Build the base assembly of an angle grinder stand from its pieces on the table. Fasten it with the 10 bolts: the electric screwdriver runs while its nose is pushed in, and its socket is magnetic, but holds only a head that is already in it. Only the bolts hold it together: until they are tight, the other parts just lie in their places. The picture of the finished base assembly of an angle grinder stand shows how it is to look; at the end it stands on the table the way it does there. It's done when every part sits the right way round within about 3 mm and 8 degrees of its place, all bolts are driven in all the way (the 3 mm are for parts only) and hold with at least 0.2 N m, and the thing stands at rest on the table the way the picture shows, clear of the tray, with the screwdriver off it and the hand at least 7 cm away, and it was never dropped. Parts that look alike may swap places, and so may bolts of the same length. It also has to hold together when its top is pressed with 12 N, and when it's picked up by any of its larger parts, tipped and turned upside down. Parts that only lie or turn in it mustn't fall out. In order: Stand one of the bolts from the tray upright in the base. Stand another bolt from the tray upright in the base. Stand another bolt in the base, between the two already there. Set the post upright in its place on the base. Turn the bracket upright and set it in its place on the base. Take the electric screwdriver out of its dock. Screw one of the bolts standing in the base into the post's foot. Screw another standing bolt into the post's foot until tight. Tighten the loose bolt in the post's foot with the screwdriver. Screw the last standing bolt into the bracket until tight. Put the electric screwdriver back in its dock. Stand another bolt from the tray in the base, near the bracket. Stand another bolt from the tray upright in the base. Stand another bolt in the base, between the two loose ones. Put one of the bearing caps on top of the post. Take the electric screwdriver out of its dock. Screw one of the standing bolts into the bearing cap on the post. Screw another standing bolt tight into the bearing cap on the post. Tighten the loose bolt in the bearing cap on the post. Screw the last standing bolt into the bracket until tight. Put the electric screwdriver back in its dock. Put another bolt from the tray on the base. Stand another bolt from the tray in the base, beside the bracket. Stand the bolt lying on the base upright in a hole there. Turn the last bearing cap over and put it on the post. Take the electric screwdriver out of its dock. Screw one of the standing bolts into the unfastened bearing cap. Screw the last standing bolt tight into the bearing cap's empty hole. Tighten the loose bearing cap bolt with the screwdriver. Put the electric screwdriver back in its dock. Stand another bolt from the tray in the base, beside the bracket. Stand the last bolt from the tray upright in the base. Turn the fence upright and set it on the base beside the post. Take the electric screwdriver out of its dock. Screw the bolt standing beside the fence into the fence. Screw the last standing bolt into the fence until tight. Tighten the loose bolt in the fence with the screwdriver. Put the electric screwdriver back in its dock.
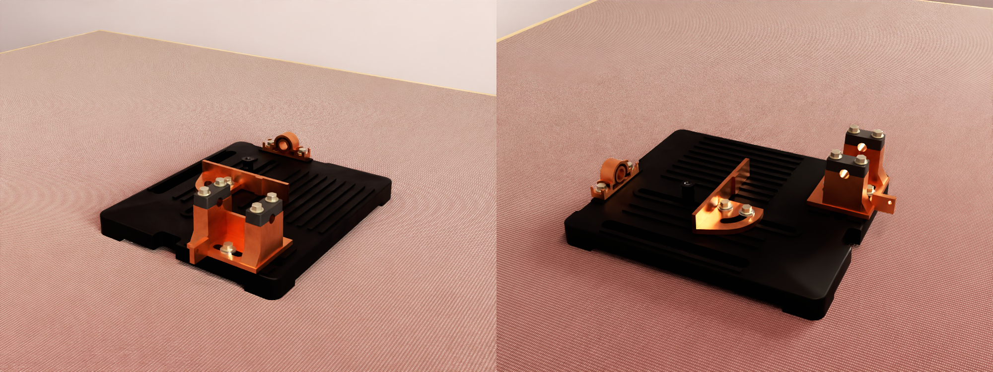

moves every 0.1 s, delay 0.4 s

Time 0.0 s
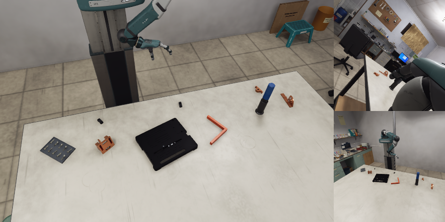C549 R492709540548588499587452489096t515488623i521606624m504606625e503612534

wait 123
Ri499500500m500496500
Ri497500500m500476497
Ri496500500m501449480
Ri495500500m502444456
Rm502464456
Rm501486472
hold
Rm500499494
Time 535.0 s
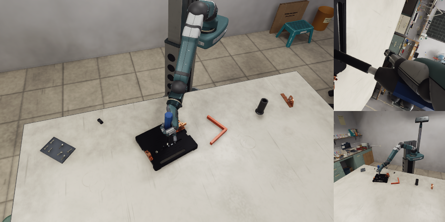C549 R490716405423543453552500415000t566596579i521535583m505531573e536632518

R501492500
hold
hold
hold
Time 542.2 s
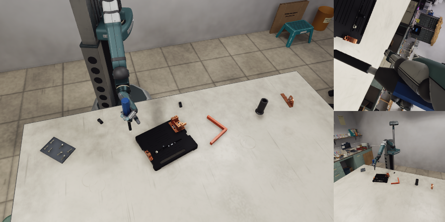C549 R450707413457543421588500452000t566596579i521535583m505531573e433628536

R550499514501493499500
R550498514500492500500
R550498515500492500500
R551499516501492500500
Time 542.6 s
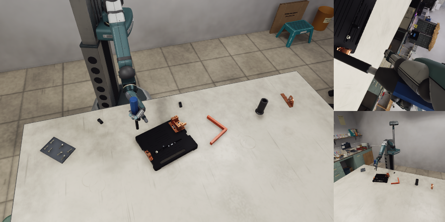C549 R464708416463543418591500459000t566596579i521535583m505531573e439628537

R550499518501492499500
R548500520501493499500
R544502519501493499500
R534508515501495500500
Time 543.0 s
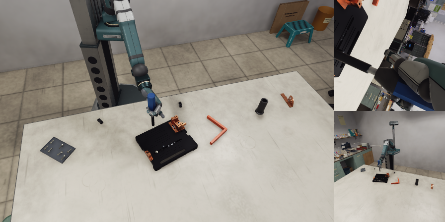C549 R484707421471543414595500468000t566596579i521535583m505531573e446629540

R522513510501496500500
R510513505
R504510503
R501504501
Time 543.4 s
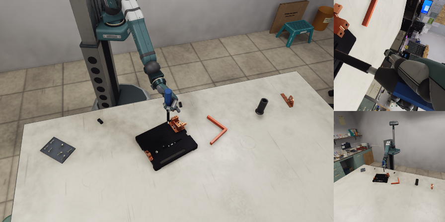C549 R503708428480543412598500478000t566596579i521535583m505531573e453630542

R501501501
hold
hold
hold
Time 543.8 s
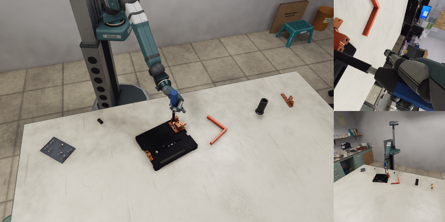C549 R506714429482543412598500480000t566596579i521535583m505531573e454633541

hold
hold
hold
hold
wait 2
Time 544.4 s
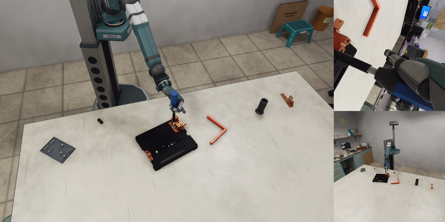C549 R507714429482543412598500480000t566596579i521535583m505531573e455633541

hold
hold
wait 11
R500500501
R500503501
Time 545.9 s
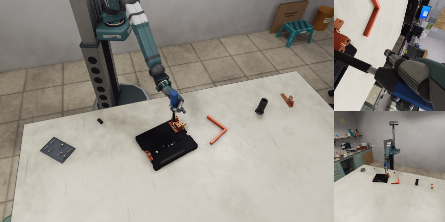C549 R507714429482543412598500480000t566596579i521535583m505531573e455633541

R500506501
R500509500
R500508500
R501506501
R501503501
hold
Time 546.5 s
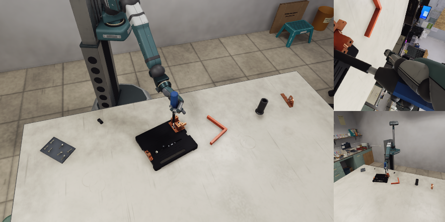C549 R506716429482544412598500480000t566596579i521535583m505531573e455635540

hold
hold
hold
hold
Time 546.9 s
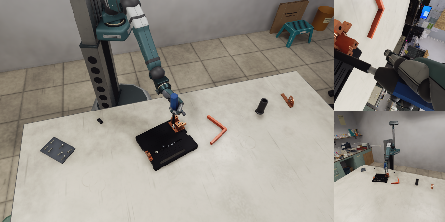C549 R507718429482543412598500480000t566596579i521535583m505531573e455636540

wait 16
R500500501
R501501502
R501502502
R501502501
R500502500
R500501501
hold
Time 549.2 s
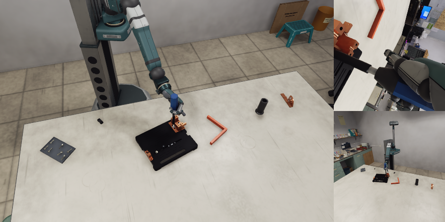C549 R507719429482543412598500480000t566596579i521535583m505531573e455636540

hold
hold
hold
hold
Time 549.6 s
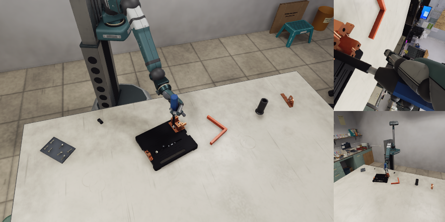C549 R507720429482543412598500480000t566596579i521535583m505531573e455637539

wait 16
R500499500
R500499499
R500501499
R501504500
R501506501
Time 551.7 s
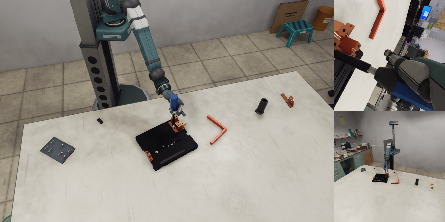C549 R507720429482543412598500480000t566596579i521535583m505531573e455637539

R501506501
R500504501
R500502500
hold
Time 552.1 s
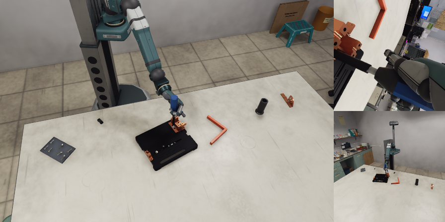C549 R507721429482543412598500480000t566596579i521535583m505531573e456638539

R501500501
hold
R500500501
hold
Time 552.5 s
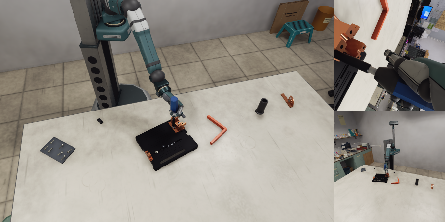C549 R507723429482543412598500480000t566596579i521535583m505531573e456640539

R500500501
hold
R500501501
hold
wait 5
